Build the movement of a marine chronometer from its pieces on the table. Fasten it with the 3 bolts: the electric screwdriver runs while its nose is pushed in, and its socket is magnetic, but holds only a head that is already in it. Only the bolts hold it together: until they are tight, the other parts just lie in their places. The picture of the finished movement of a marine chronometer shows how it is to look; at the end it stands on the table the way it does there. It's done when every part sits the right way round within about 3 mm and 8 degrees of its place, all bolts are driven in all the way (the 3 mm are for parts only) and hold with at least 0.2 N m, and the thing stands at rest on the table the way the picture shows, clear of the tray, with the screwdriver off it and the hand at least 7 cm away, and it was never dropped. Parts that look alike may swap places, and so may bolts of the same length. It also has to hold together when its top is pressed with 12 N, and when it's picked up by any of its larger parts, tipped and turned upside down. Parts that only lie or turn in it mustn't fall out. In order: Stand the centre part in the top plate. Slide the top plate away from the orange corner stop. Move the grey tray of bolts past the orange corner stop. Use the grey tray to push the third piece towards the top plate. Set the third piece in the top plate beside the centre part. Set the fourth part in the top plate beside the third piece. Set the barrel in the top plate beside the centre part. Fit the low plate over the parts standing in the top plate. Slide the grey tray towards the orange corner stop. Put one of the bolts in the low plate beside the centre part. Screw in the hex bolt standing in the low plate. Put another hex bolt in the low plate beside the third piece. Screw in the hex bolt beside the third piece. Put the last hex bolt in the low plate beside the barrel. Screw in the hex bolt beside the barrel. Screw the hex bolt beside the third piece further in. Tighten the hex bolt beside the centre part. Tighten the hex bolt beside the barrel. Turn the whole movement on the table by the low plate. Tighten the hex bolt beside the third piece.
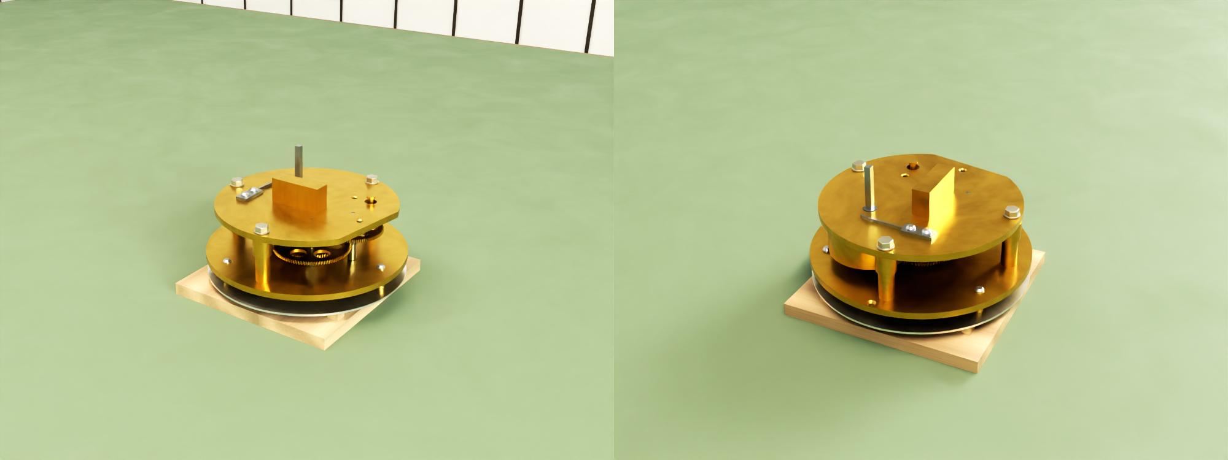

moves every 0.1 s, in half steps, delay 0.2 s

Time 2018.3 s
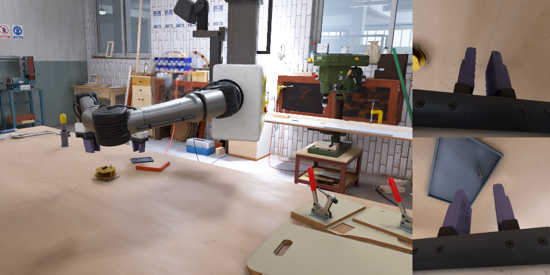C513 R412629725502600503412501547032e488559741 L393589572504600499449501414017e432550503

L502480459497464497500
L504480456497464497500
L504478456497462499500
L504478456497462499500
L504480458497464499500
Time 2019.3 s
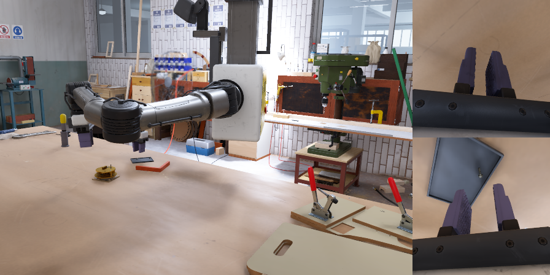C513 R412629725502600503412501548032e488560741 L395578550507600498511497401017e442544488

hold
hold
hold
hold
L500498500
hold
L500500500
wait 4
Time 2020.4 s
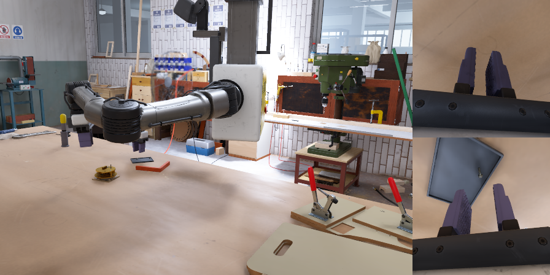C513 R412629725502600503412501548032e488560741 L396578550508600498511497401017e443544488

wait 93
R499500498500498500500
R500502494500492500500
R500504487497484499500
R501506478497476499500
R502506476497470499500
R502506480496466499500e495496498
R502504489496466499500
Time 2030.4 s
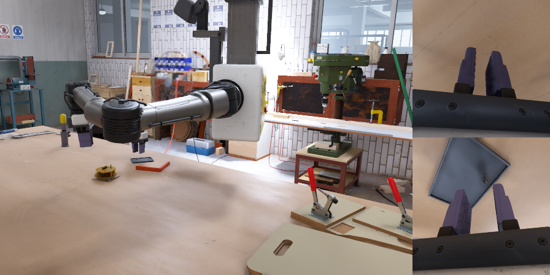C513 R412629722502600502406502535032e487560741 L396578550508600498511497401017e443544488

R501500496497466499500
R499500498497464499500
R499500498496464499500
R502500499496466499500
R502500499497466499500
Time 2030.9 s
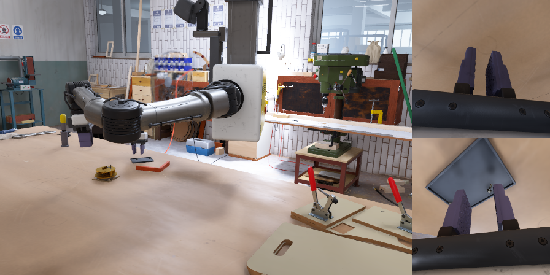C513 R413630720503600500400503503032e486560740 L396578550508600497511497401017e443544488

R500500500497464499500
R500500500496464499500
R500500500496466499500
R500500500496466499500
R500500500496464499500
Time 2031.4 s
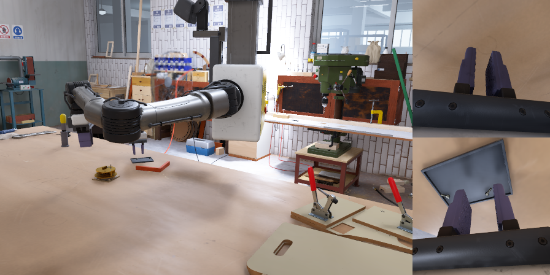C513 R413630720504600498404503474032e485560740 L396578550507600497511497401017e443544488

R502500499496464499500
R502502499494466500495e495496498
R500504500494466500500
R500506500496466499500
R499510498497470499500
